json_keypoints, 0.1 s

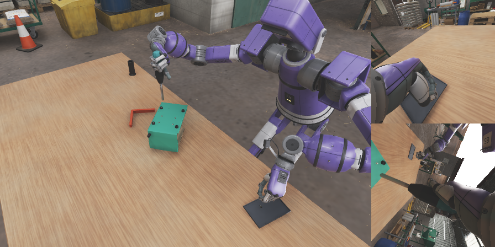R 588 -324 368, 90 32 -29, -32 95 5, 0, tips 65 96 78, 21 32 78, 5 29 72, -11 24 54. L 487 218 64, 23 -31 -92, -71 -71 6, 0, tips 18 -38 106, 19 -51 108, 7 -44 68, -10 -42 61. Base. Camera 1009 461 845, -46 -61 -65, -79 61 0
{"right": {"points": [479.7, -362.0, 403.5, 591.2, -333.4, 367.9, 584.8, -314.5, 369.0], "thumb": [64.6, 96.2, 78.4], "index": [20.9, 31.9, 78.5], "middle": [4.6, 29.5, 71.8], "ring": [-11.2, 24.1, 53.5]}, "left": {"points": [458.9, 255.9, 174.6, 479.8, 211.2, 64.8, 493.9, 225.3, 63.5], "thumb": [17.6, -38.4, 106.0], "index": [19.2, -51.5, 107.6], "middle": [6.9, -43.8, 68.3], "ring": [-10.3, -41.6, 61.0]}, "base": [0.0, 0.0, 0.000]}

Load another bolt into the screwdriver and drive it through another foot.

{"right": {"points": [486.1, -346.8, 421.0, 597.5, -316.7, 386.7, 591.2, -297.8, 388.6], "thumb": [64.2, 95.5, 79.6], "index": [21.6, 32.1, 70.8], "middle": [5.2, 30.7, 65.8], "ring": [-11.3, 27.2, 50.8]}, "left": {"points": [467.4, 255.7, 180.5, 482.5, 205.6, 72.0, 498.6, 217.4, 70.7], "thumb": [17.5, -39.4, 105.5], "index": [19.2, -50.1, 106.9], "middle": [6.8, -43.8, 68.6]}}
